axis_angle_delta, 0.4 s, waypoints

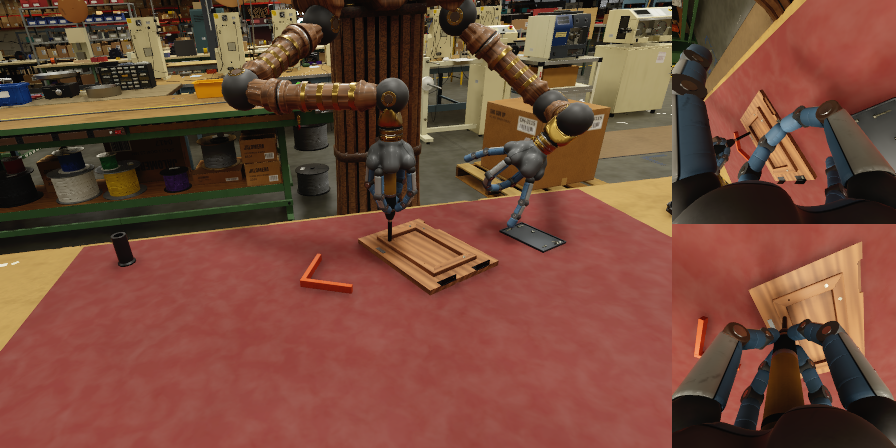R 625 -162 139, -1 -1 -100, 71 70 -1, 24, tips 0 -22 178, 24 -4 178, 6 21 177, -19 4 178. L 564 153 121, -37 -55 -75, -40 82 -40, 0, tips 0 7 162, 123 0 173, 0 -7 162, -124 0 173. Base. Camera 1594 -454 589, -89 13 -44, 17 98 -5

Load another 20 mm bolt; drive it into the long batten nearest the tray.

right position: -0.1 0.0 -0.8; gripper: 0.9; thumb: 0.0 2.7 -1.7; index: -3.8 0.4 -2.5; middle: -0.6 -3.6 -2.5; ring: 3.6 -0.5 -2.7
left position: -1.4 -2.7 0.7; rotation: 0.12 0.74 0.66 32.9; thumb: 0.0 -0.3 -0.2; index: 0.0 0.0 0.0; middle: 0.1 0.3 -0.2
base: 0.0 0.0 0.0
